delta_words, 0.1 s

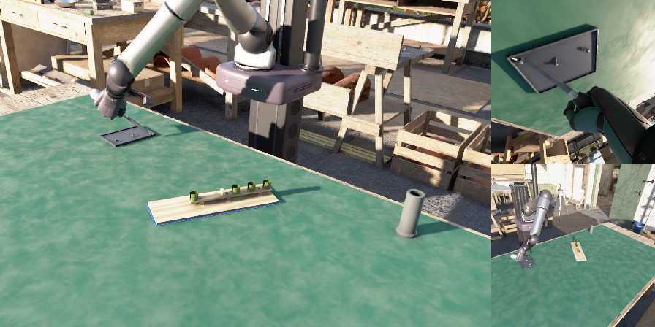R -391 533 1446, -6 31 95, -53 79 -29, 0, tips 35 65 102, 20 39 67, 6 37 67, -9 32 64, -22 31 61. Base. Camera 604, 2 44 90, 100 -5 0

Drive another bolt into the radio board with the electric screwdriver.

R left 15 down 21 near 15 tipnear 6 ccw 8 tipright 7t499503497i501508489m500508489r499510491l501509488 B500500500
